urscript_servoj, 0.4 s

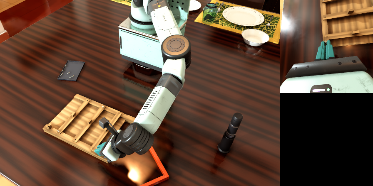R joints -50 100 -75 52 -136 -72 97, 580 97 44, 6 -67 -74, -100 -8 0, 6. Camera 919 451 813, -61 -34 -71, -49 87 0
servoj([-0.8778, 1.7397, -1.3057, 0.9095, -2.3699, -1.2545, 1.6901])
rq_move(239)

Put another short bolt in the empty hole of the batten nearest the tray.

rq_move(198)
